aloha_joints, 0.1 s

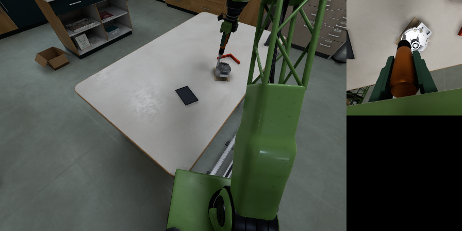R joints -3 40 85 0 56 -54, 943 49 230, 0 1 -100, 84 -54 0, 32. Torso joints 574. Base. Head 10 55. Camera 11 207 725, 57 10 -82, 17 -98 0
[-0.056, 0.696, 1.475, 0.001, 0.976, -0.949, 0.31, 0.574, 0.000, 0.000, 0.000, 0.174, 0.959]

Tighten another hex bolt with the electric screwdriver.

[-0.058, 0.698, 1.484, 0.001, 0.959, -0.947, 0.00, 0.574, 0.000, 0.000, 0.000, 0.174, 0.959]
